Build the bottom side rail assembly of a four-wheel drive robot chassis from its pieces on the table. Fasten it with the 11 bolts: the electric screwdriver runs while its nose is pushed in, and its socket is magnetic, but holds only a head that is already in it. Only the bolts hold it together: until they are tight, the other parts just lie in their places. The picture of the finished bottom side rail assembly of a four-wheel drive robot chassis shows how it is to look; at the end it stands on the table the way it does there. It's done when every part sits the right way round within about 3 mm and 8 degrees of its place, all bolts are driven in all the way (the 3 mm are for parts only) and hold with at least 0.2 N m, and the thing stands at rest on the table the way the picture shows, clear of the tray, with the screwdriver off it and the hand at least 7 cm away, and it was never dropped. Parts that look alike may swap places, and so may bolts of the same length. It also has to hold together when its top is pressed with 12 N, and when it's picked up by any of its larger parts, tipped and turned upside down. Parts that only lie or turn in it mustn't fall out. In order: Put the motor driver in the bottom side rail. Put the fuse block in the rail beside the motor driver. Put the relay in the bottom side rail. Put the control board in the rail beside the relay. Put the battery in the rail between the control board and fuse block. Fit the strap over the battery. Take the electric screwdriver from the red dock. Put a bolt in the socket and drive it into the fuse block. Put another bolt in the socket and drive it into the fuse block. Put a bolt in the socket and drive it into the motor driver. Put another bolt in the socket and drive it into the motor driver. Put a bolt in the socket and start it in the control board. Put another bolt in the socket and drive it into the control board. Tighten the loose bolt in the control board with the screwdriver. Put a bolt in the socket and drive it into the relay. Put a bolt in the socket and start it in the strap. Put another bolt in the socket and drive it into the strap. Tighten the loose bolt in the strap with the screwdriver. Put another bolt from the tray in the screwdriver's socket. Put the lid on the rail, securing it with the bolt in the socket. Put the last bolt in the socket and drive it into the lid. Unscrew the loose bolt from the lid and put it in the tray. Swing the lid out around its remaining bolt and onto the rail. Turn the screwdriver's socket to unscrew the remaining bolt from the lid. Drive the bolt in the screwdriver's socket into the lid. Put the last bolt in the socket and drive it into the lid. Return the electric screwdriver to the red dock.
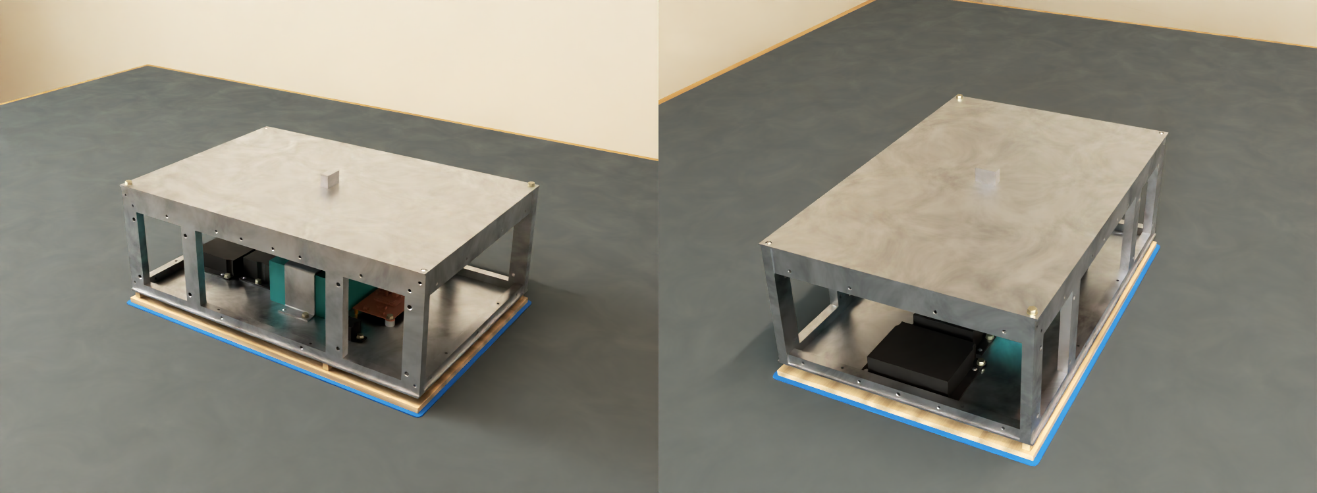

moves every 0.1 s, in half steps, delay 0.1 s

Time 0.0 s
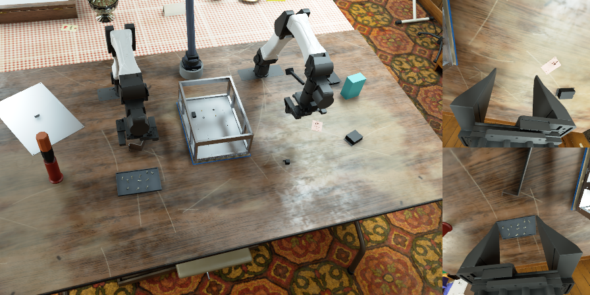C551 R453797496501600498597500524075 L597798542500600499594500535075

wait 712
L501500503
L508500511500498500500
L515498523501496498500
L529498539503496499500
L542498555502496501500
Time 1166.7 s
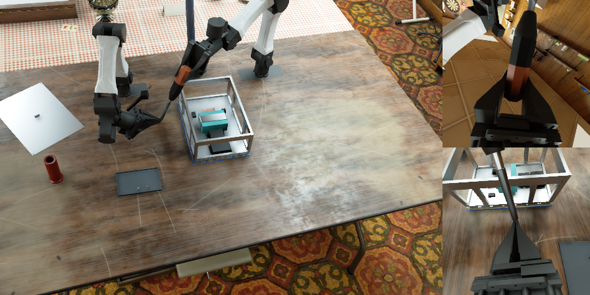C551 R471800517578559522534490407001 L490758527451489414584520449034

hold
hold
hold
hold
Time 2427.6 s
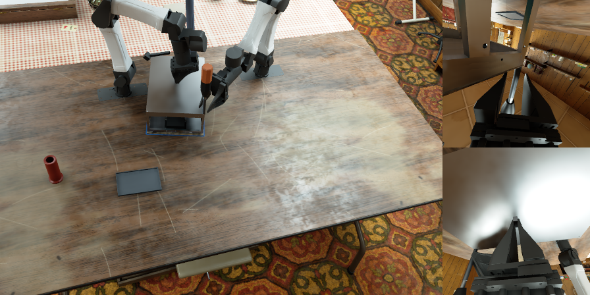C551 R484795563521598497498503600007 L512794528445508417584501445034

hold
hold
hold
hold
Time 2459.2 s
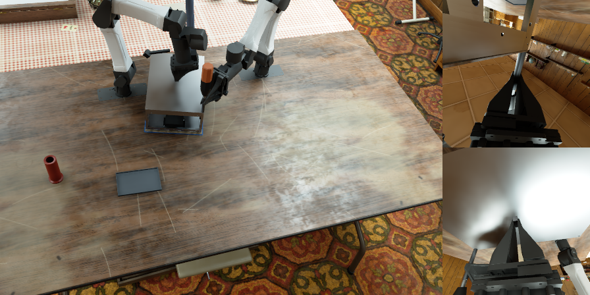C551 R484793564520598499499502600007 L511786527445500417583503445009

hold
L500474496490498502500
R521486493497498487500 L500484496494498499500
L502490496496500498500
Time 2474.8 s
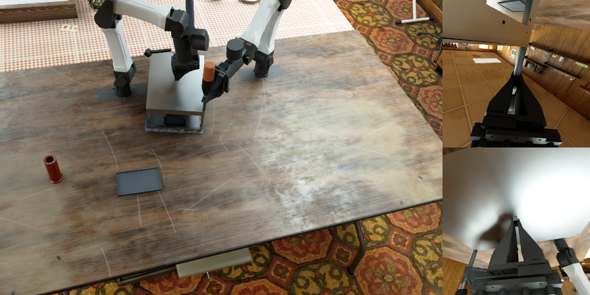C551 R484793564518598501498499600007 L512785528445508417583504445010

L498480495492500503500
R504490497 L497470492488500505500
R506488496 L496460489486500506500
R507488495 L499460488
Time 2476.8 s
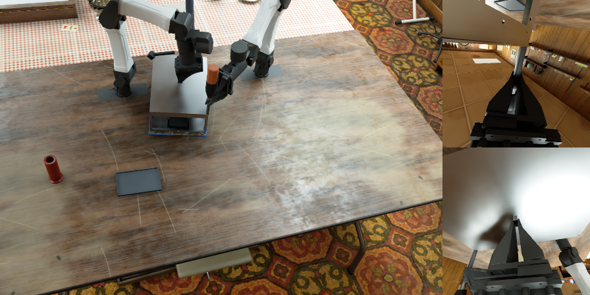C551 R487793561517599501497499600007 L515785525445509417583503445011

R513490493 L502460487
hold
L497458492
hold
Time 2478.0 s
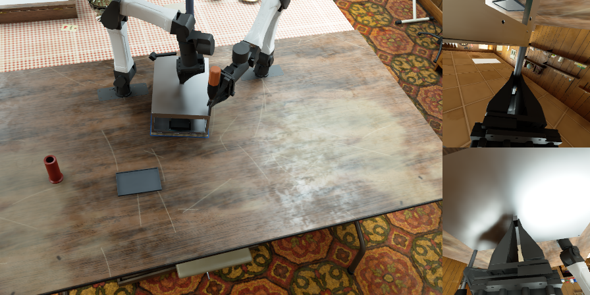C551 R489793560517599501497499600007 L517785524445509417583504445011

R513488493 L501458489
R513488493 L502458487
R513490493 L504458488
R513490493 L504458488
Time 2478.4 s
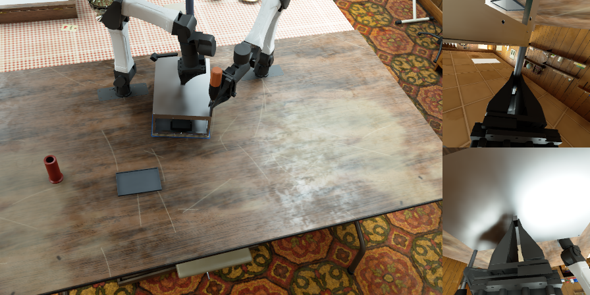C551 R490793559517599501497499600007 L518785523445509417583504445011

R513490493 L504458488
R511490492 L502458487
R511490492 L502458487
R511488492 L504456488
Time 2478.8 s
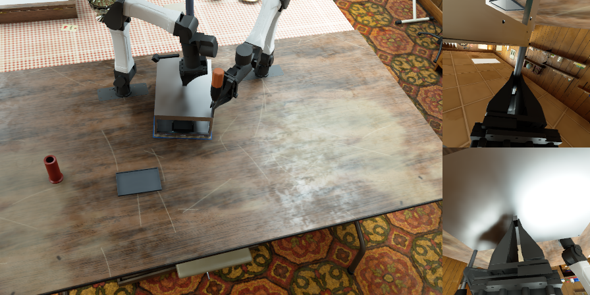C551 R492793558517598501497499600007 L519785522445509417583504445011

R511486492 L504456488
R511486492 L501456489
R509488491 L499456488
R509488491 L500456487
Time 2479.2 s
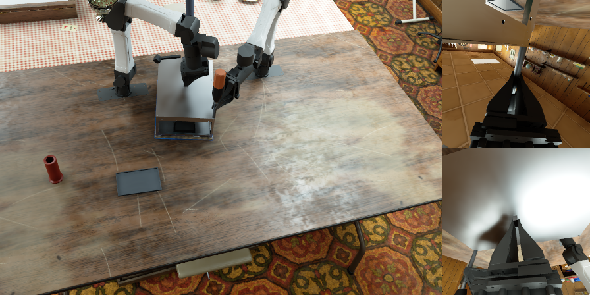C551 R493793557517598502497499600007 L521785521445509417584504445011

R509488491 L500456487
R508488493496504496500 L502456487
R508488493 L502456487
R509488491 L502458487
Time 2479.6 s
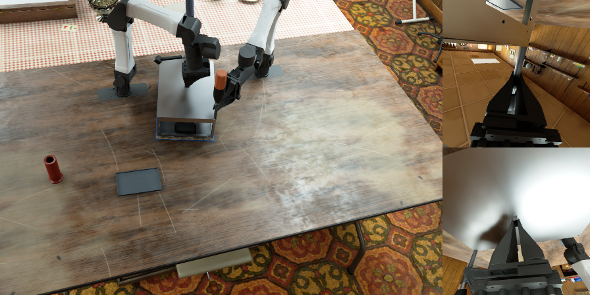C551 R494793556518598501497499600007 L522785520445509417583504445011

R509488491 L503458486483500507500
R509488491 L503458486
R509486491 L503456486
R509486491 L504456488
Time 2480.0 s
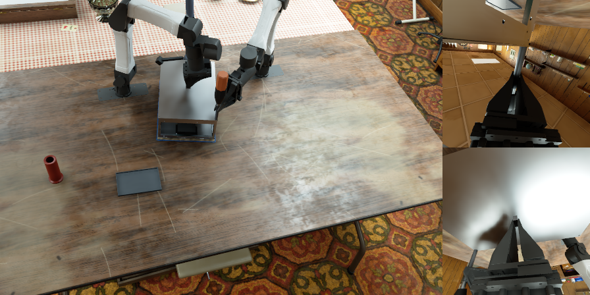C551 R495793555518598501497499600007 L523785519445509417583504445011

R512488490 L505456487
R512488490 L505456487
R512486490 L505456487
R510486489 L502454487
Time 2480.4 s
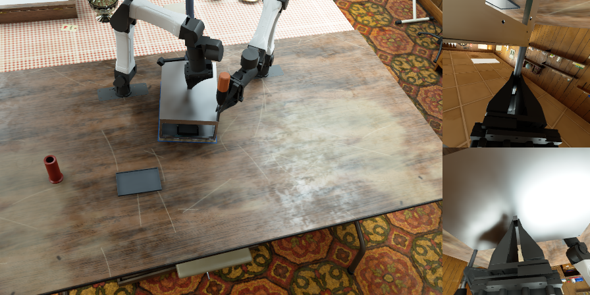C551 R497793554517598501497499600007 L524786518445509417583504445011

R510486489 L502454487
R509486491 L502454487
R511486492 L502456487
R511486492 L502456487
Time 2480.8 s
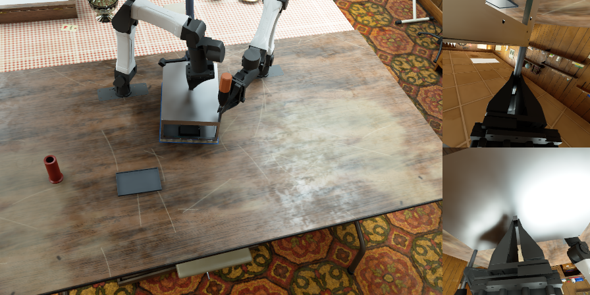C551 R498793553517598501497499600007 L526785517445509417584504445011

R510486489 L501456485
R510486489 L501456485
R510486489 L502456487
R512486490 L503456490
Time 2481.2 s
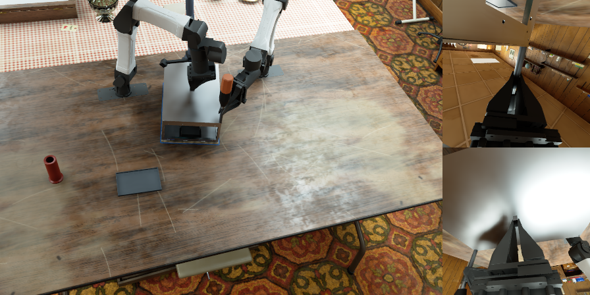C551 R499793552517599501497499600007 L527785516445509417583504445011

R512486490 L501456489
R510486489 L502456487
R510486489 L502456487
R510486489 L502458487
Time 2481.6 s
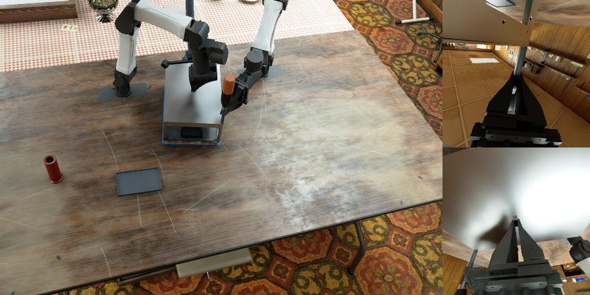C551 R500792551517599501497499600007 L528785515445509417584504445011

R512486490 L502458487
R512484490 L502458487
R512484490 L501458489
R512486490 L501458489
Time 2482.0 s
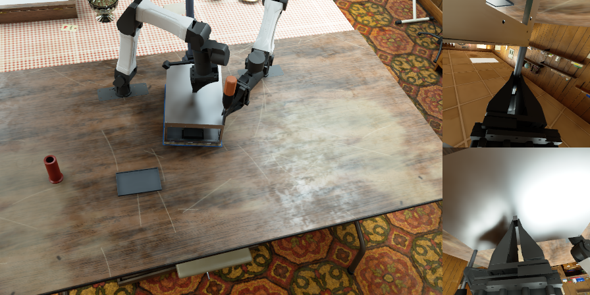C551 R502792550517599501497499600007 L529785514445509417584504445011

R512486490 L501456489
R512486490 L502456487
R513486488 L502456487
R513486488 L502456487
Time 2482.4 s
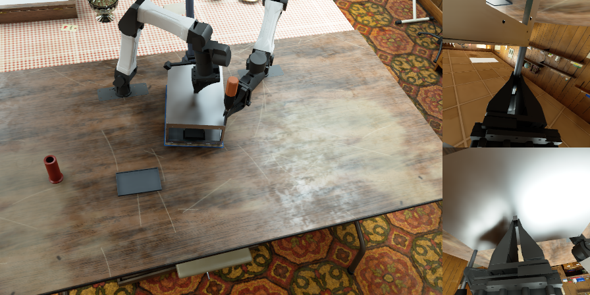C551 R503792549517599501497499600007 L531785513445509417584504445011

R513486488 L502456487
R512486490 L502456487
R510488489 L502456487
R510488489 L501456489
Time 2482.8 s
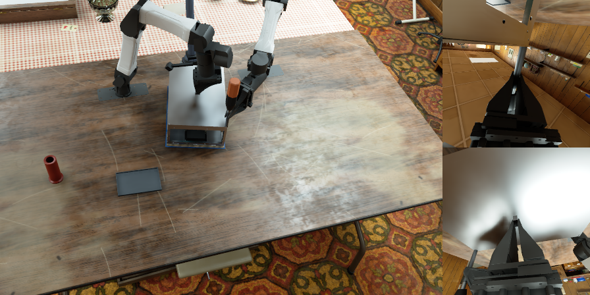C551 R504793548517599501497499600007 L532785512445509417584504445011

R510486489 L501456489
R510486489 L501454489
R510486489 L499454488
R510486489 L499454488
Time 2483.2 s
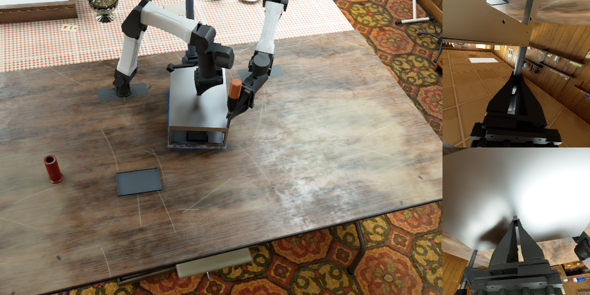C551 R506793546517598502497499600007 L534785511446509417584504446011

R510486489 L499456488
R510486489 L499456488
R510486489 L501456489
R510484489 L502454487
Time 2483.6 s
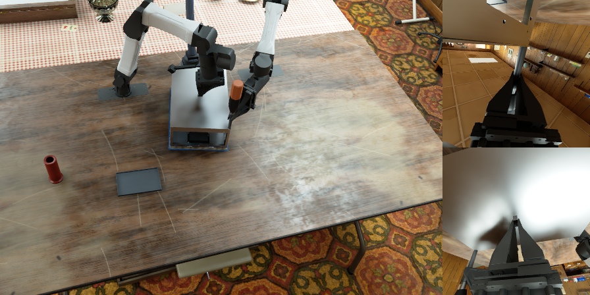C551 R507793545517598501497499600007 L535785510446509417584504446011

R511484492 L501452489
R509484491 L501452489
R510486489 L501454489
L499454488
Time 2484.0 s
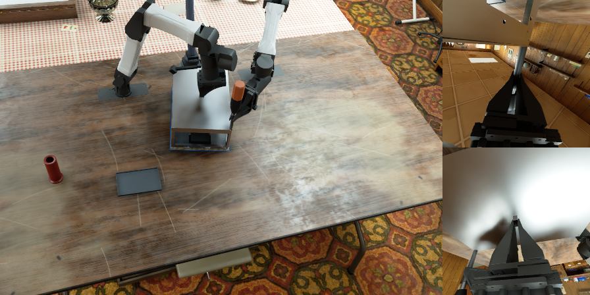C551 R508793544517598501497499600007 L536785509445509417584504446011

R506484492
L495454493
hold
R503486495
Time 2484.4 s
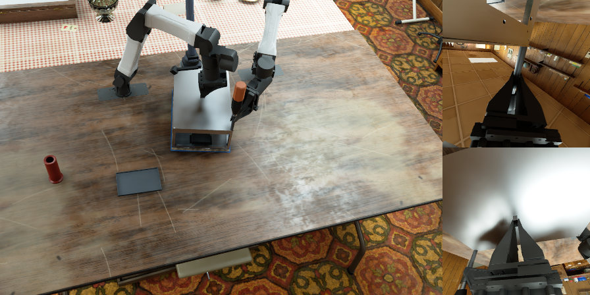C551 R509793544517598501497499600007 L537785508445509417584504446011

hold
hold
hold
hold
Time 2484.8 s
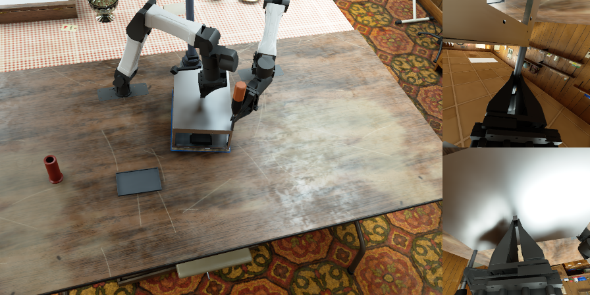C551 R509793544517598501497499600007 L537785508445509417584504446011

hold
hold
hold
hold
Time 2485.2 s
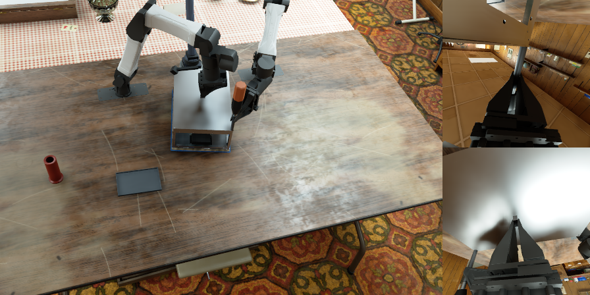C551 R509793544517598501497499600007 L537785508445509417584504446011

hold
hold
hold
hold
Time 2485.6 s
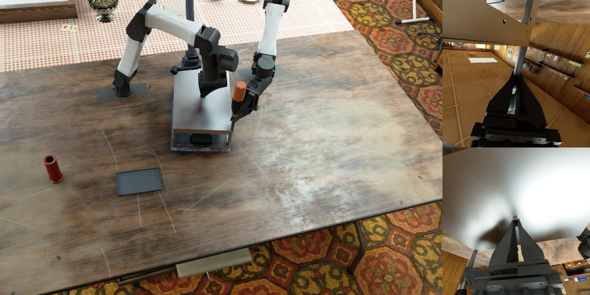C551 R509793544517598501497499600007 L537785508445509417584504446011

hold
hold
hold
hold
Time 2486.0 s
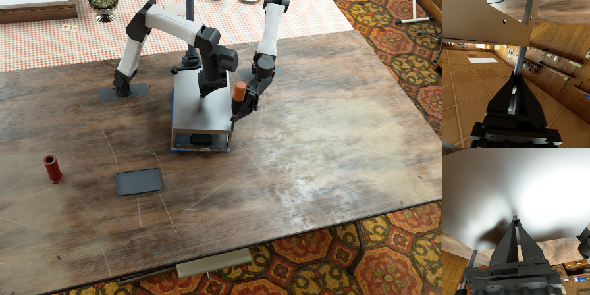C551 R509793544517598501497499600007 L537785508445509417584504446011

hold
hold
hold
hold
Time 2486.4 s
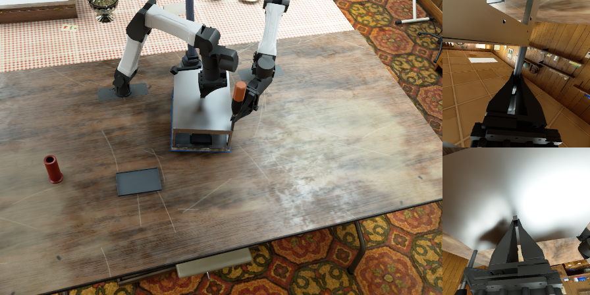C551 R509793544517598501497499600007 L537785508445509417584504446011

hold
hold
hold
hold
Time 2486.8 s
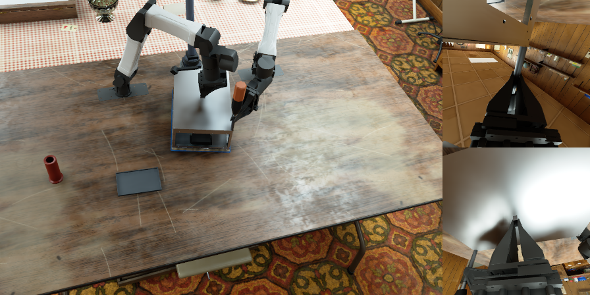C551 R509793544517598501497499600007 L537785508445509417584504446011

hold
hold
hold
hold
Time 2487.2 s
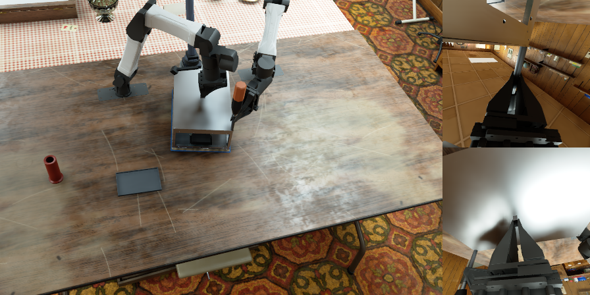C551 R509793544517598501497499600007 L537785508445509417584504446011

hold
hold
hold
hold
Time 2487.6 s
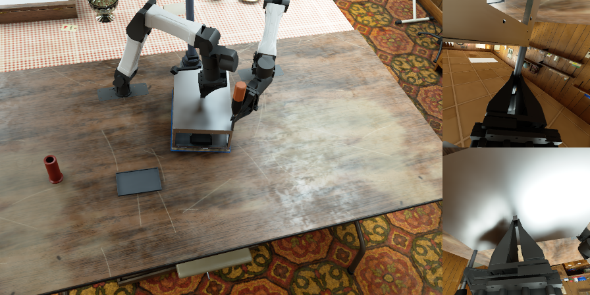C551 R509793544517598501497499600007 L537785508445509417584504446011

hold
hold
hold
hold
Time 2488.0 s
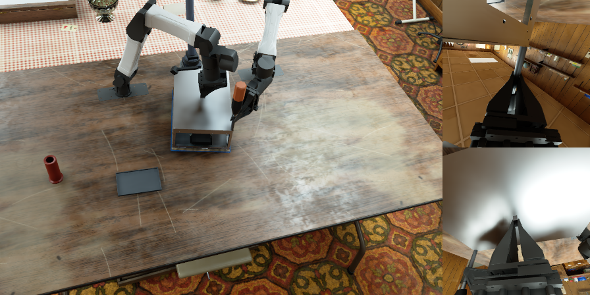C551 R509793544517598501497499600007 L537785508445509417584504446011

hold
hold
hold
hold
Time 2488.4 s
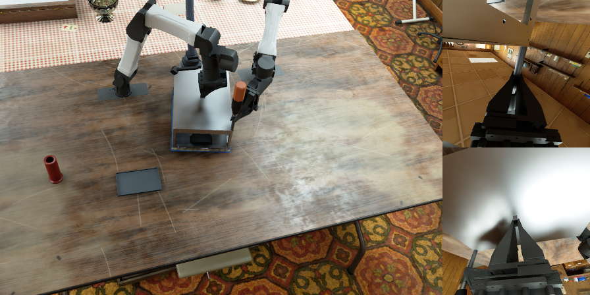C551 R509793544517598501497499600007 L537785508445509417584504446011

hold
hold
hold
hold
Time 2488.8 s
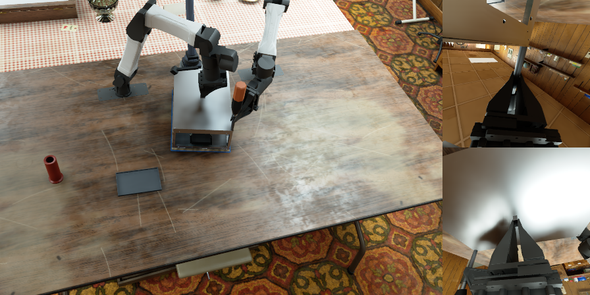C551 R509793544517598501497499600007 L537785508445509417584504446011

hold
hold
hold
hold
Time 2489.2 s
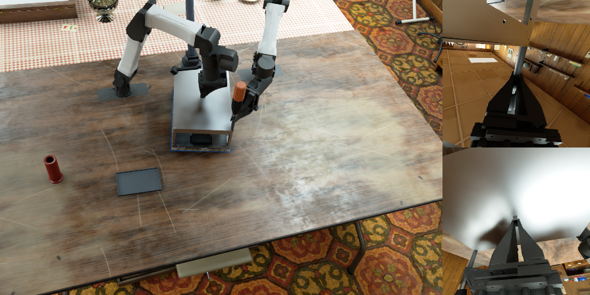C551 R509793544517598501497499600007 L537785508445509417584504446011

hold
hold
hold
hold
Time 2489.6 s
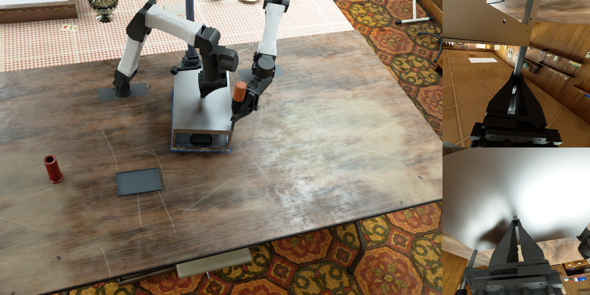C551 R509793544517598501497499600007 L537785508445509417584504446011

hold
hold
hold
hold
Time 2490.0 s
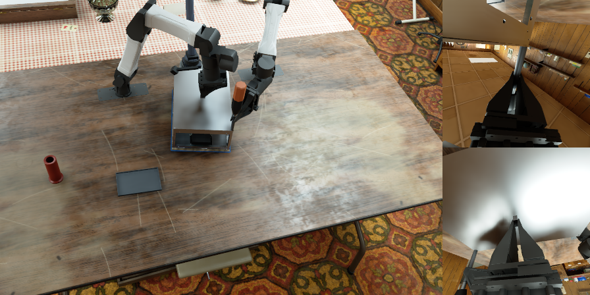C551 R509793544517598501497499600007 L537785508445509417584504446011

hold
hold
hold
hold
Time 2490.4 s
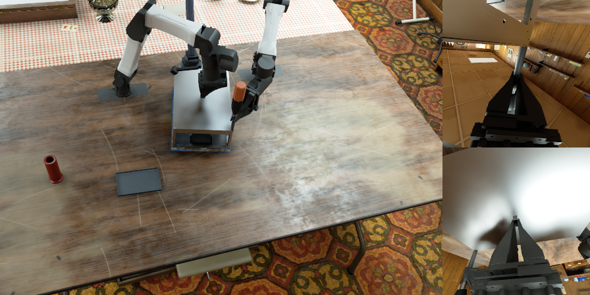C551 R509793544517598501497499600007 L537785508445509417584504446011

hold
hold
hold
hold
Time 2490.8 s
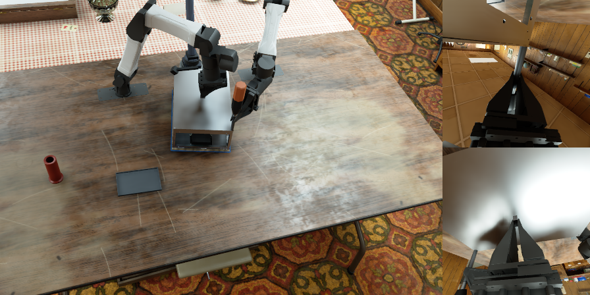C551 R509793544517598501497499600007 L537785508445509417584504446011

L496460496487502507500
R502488496 L495472497490502506500
L493480501493502505500
R502488496
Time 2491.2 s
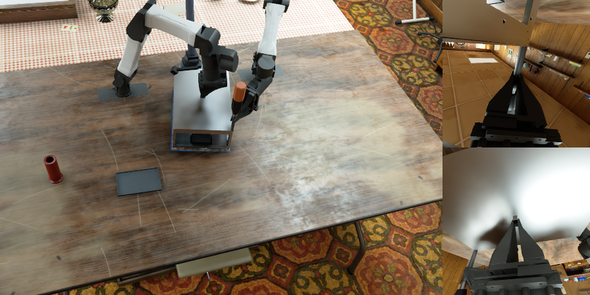C551 R509793544517598502497499600007 L537786508445509417584504446011

R500488496 L496476498
hold
R501488494 L496476496
R501488494 L496478496
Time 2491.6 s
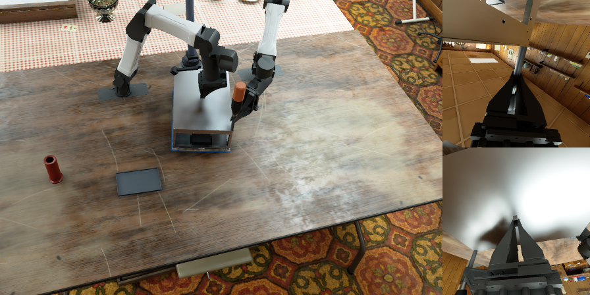C551 R509793544518598502497499600007 L537786508445509417584504445011

R501488494
R501490494 L496480496
hold
R502490492
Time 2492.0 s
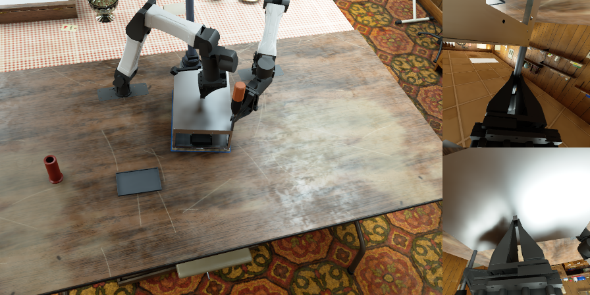C551 R509794544518598502497499600007 L537786509445509417583504445011

R504490493 L498482495
hold
R504490493 L498484495
hold
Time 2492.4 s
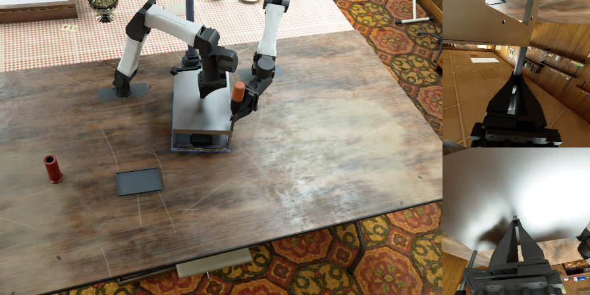C551 R509794544518598502497498600007 L536786508444508417583503444011

R505492491
R505492491 L500486496
R505494491
hold
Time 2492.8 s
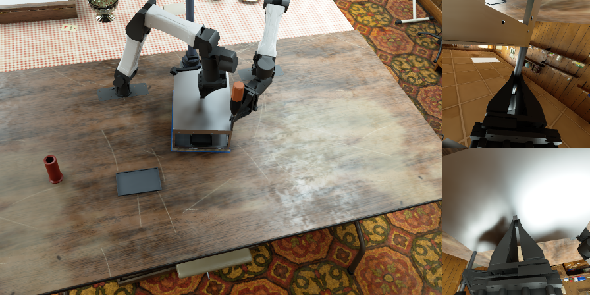C551 R509794544517598502497498600007 L536786509443508418582503443011

R505496491 L500488496
R505498491 L501488494
R505500491496504498500
R505500491
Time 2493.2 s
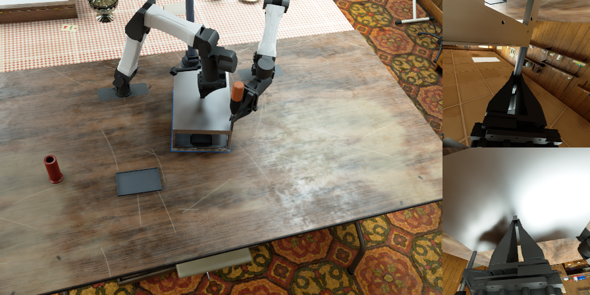C551 R509794544518598502497499600007 L536786509443507418582503443011

R505500491
R502502492 L501490494
R502504492
R502504492497504501500 L503488495
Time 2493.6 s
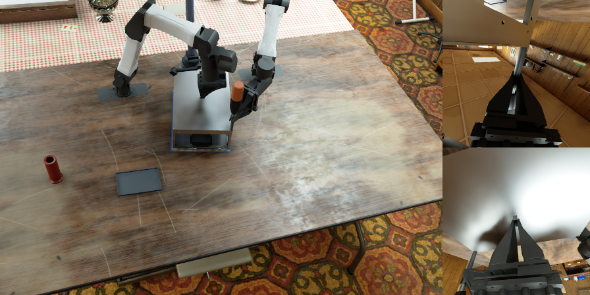C551 R509794544518598502497498600007 L536786509443507418582502443011

R501506494
R501508494
L503490495
R499510493
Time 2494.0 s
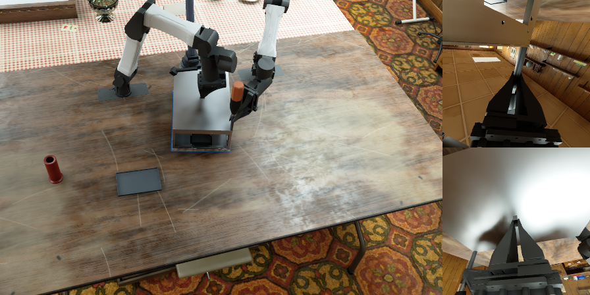C551 R509794545519598502497498600007 L536786509443507418582502443011

R499510493498502504500 L504492493
R499512493
hold
R499510493 L505490491
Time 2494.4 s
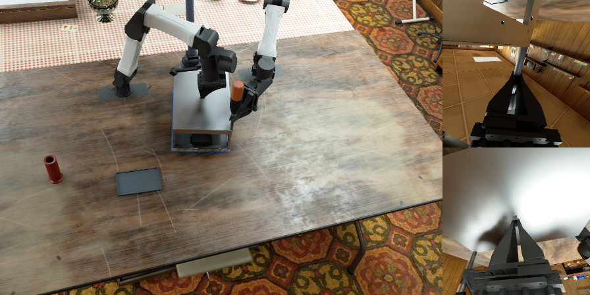C551 R509795545518598502497498600007 L536786509442506419582502442011

hold
hold
hold
hold
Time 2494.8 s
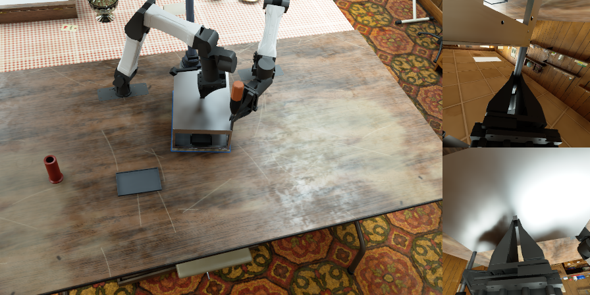C551 R509795545518598502497498600007 L536786509442506419582502442011

hold
hold
hold
hold
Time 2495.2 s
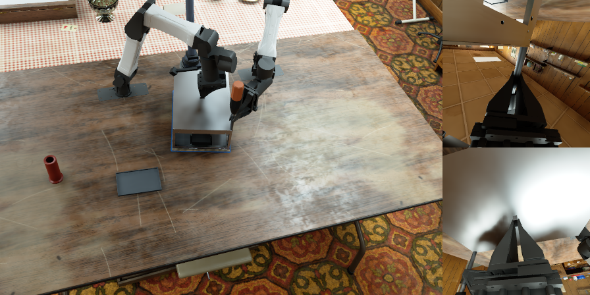C551 R509795545518598502497498600007 L536786509442506419582502442011

hold
hold
hold
hold
